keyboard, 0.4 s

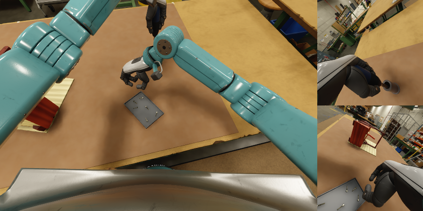R -90 435 305, -8 98 -20, -93 0 37, 5, tips 18 32 107, 18 61 108, 7 43 74. L -11 337 523, -5 100 -2, -63 -5 -77, 26, tips 16 -19 124, 24 -61 125, 6 -60 126. Base. Camera 1280, 0 89 46, 100 0 0

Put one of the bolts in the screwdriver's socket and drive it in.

L> r42 x15 thumb 0 -1 0 index 0 -1 1
